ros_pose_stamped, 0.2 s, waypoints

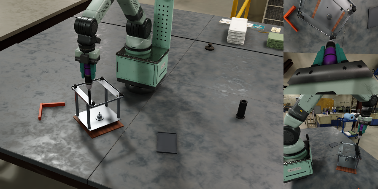R 552 -30 338, 0 0 -100, -21 98 0, 33. Camera 1627 648 1026, -79 -31 -53, -39 92 4
pose: {position: {x: 0.5520, y: -0.0296, z: 0.3382}, orientation: {x: 0.104, y: -0.995, z: 0.001, w: 0.000}}
gripper: {position: 0.0330}

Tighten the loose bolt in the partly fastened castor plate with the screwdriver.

pose: {position: {x: 0.5520, y: -0.0296, z: 0.3341}, orientation: {x: 0.103, y: -0.995, z: 0.000, w: 0.000}}
gripper: {position: 0.0000}
